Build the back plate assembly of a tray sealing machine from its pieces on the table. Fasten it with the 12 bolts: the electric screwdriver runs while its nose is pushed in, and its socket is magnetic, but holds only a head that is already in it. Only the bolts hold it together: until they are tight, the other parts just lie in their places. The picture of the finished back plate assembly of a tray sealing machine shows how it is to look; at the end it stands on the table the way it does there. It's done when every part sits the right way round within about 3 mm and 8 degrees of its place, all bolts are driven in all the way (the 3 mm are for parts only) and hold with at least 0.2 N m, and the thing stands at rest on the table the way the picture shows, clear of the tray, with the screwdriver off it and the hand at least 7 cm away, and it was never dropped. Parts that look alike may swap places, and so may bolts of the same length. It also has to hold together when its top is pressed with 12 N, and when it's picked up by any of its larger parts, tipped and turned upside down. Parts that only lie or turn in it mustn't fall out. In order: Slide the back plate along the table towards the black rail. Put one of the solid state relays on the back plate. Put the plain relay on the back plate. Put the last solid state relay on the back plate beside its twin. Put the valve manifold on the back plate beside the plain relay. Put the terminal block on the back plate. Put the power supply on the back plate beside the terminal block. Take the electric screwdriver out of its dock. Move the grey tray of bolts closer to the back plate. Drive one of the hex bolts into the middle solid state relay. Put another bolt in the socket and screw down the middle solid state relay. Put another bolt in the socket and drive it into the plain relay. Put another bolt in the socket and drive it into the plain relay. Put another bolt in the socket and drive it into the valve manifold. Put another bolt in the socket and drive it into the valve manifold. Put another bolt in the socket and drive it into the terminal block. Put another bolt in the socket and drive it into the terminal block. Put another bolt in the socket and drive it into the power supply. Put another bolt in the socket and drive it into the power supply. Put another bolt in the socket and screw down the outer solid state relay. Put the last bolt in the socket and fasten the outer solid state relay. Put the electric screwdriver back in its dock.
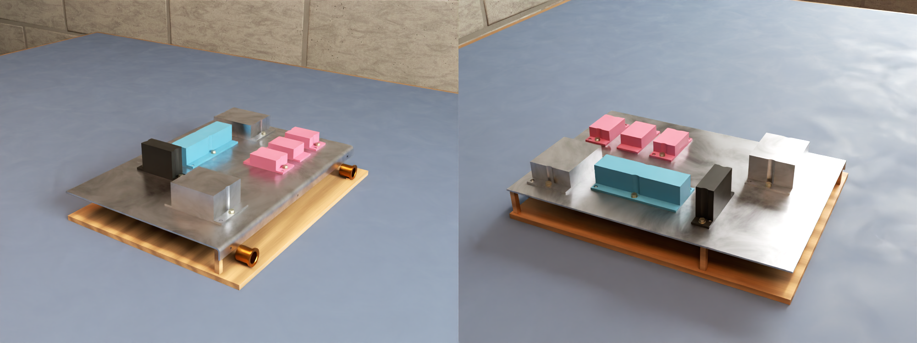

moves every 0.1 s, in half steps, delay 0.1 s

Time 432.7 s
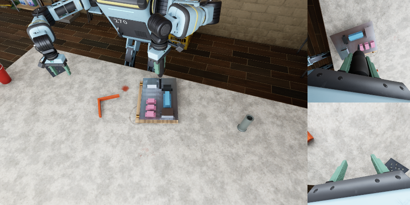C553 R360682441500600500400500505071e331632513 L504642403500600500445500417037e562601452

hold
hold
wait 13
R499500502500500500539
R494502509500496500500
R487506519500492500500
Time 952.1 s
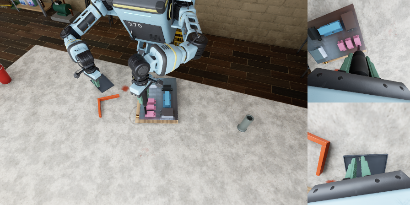C553 R404707439500600500422500562014e363659504 L483670381501600499445500417037e545627425

R506518508501506498500 L500510500
R505514503
R502510501
R500510500
hold
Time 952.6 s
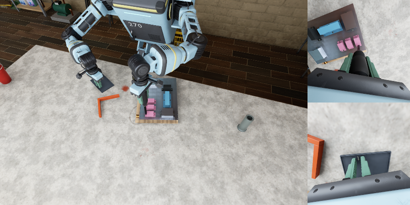C553 R406711442501600500424501565014e363662506 L483671381501600499445500417037e545627425

R500504500
R500502500500500500493
hold
L500510500
hold
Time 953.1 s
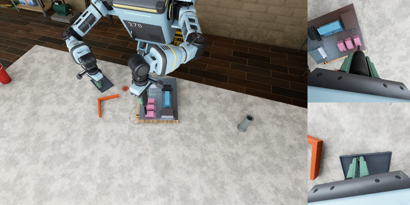C553 R406712442501600500424501565007e363662506 L483671381501600499445500417037e545627425

hold
hold
R499498498
R502498501
R505498503 L500510500
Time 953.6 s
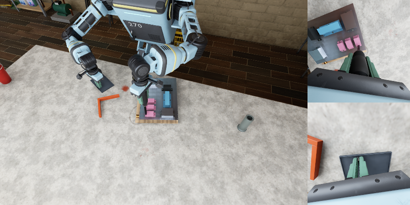C553 R406712442501600500424501566007e363662506 L483671381501600499445500417037e545627425

R509500506
R512502509
R512502509
R509500506500500500507
R503500503
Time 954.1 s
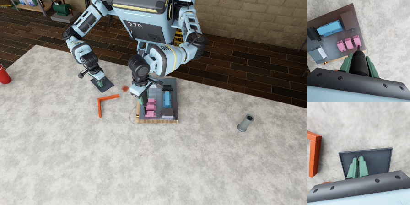C553 R408712444501600500424501566007e363663506 L483671381501600499445500417037e545628425

hold
hold
hold
L500510500
R500498500
